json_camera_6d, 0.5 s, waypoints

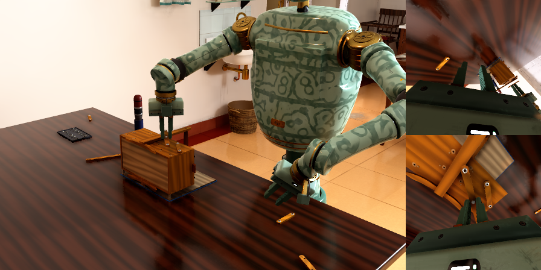R -121 -1 1543, -1 93 36, 99 -4 13, 13. L 196 173 1288, -45 57 69, -84 -53 -10, 28. Base. Camera 757, 1 -93 -36
{"right": {"position": [-0.121, -0.001, 1.543], "rotation": [-0.136, -0.356, 0.925, 0.991, -0.037, 0.131], "gripper": 0.013}, "left": {"position": [0.196, 0.173, 1.288], "rotation": [-0.309, 0.624, -0.718, -0.839, -0.534, -0.103], "gripper": 0.028}, "base": [0.000, 0.000, 0.000]}

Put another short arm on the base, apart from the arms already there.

{"right": {"position": [-0.121, 0.004, 1.545], "rotation": [-0.135, -0.354, 0.925, 0.991, -0.037, 0.130], "gripper": 0.000}, "left": {"position": [0.246, 0.241, 1.250], "rotation": [0.121, 0.511, -0.851, -0.978, -0.086, -0.191], "gripper": 0.028}, "base": [0.000, 0.000, 0.000]}
